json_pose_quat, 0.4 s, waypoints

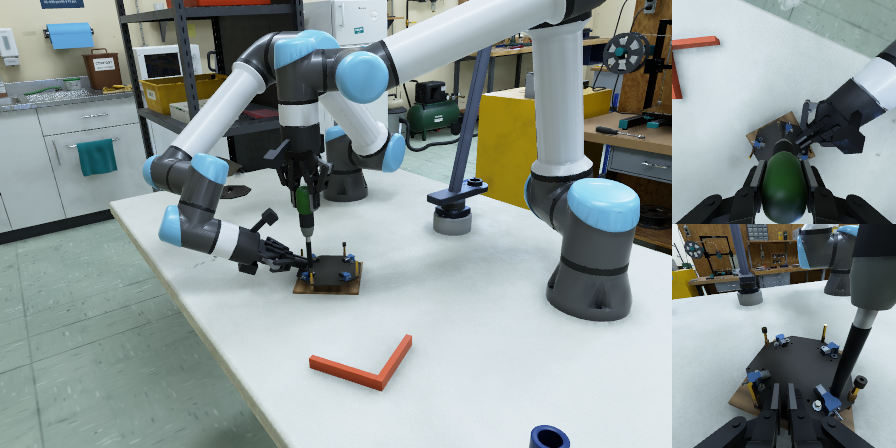R 466 -16 804, -85 28 -45, 34 94 -5, 6. L 466 40 970, 0 -1 -100, 37 -93 1, 36. Camera 917 860 1295, -50 -78 -38, -83 55 -5
{"right": {"position": [0.466, -0.016, 0.804], "rotation": [0.518, -0.160, -0.837, -0.069], "gripper": 0.006}, "left": {"position": [0.466, 0.040, 0.970], "rotation": [0.003, 0.982, 0.190, 0.000], "gripper": 0.036}}

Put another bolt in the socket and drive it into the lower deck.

{"right": {"position": [0.465, -0.016, 0.799], "rotation": [0.515, -0.161, -0.839, -0.066], "gripper": 0.008}, "left": {"position": [0.462, 0.047, 0.967], "rotation": [0.025, 0.981, 0.190, 0.005], "gripper": 0.026}}
